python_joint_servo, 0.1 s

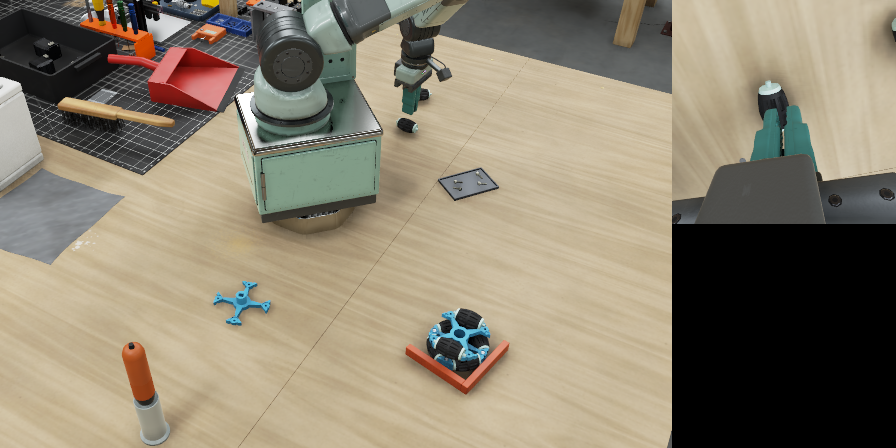R joints -83 64 48 119 -80 41 -33, -221 308 62, -3 -3 -100, -64 77 0, 7. Camera 1254 -290 1082, -72 20 -66, 27 96 0
arm.servo_j([-1.452, 1.113, 0.844, 2.075, -1.390, 0.714, -0.572])
arm.gripper.move(0.007)

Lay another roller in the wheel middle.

arm.servo_j([-1.491, 1.131, 0.802, 2.062, -1.444, 0.715, -0.519])
arm.gripper.move(0.009)
